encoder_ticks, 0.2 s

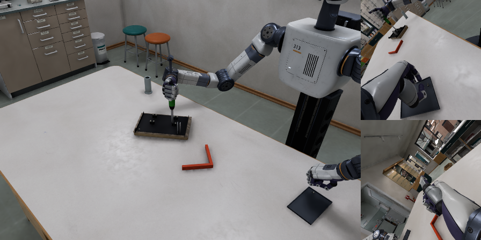R joints 25 26 10 78 109 -74 18, 594 -257 250, -13 99 5, 99 12 5, 0, tips 54 100 78, 23 35 61, 6 28 62, -11 29 67, -28 40 74. L joints 76 85 -104 112 116 -44 -71, 381 329 47, 0 0 -100, -21 98 0, 1, tips 18 -35 106, 18 -58 108, 7 -43 74, -10 -40 66, -21 -39 60. Torso joints 662. Base. Camera 1198 598 856, -46 -66 -59, -82 57 0
2337,2347,2157,2938,3288,1204,2248,0,54,100,78,23,35,61,6,28,62,-11,29,67,-28,40,74,2910,3012,859,3322,3373,1543,1236,1,18,-35,106,18,-58,108,7,-43,74,-10,-40,66,-21,-39,60,662,0,0,2048

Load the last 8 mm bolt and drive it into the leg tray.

2340,2351,2156,2948,3286,1207,2263,0,54,100,78,22,36,60,6,31,59,-11,31,63,-28,41,73,2910,3013,860,3323,3373,1543,1236,0,18,-35,106,18,-58,108,7,-43,75,-10,-40,66,-21,-39,60,662,0,0,2048
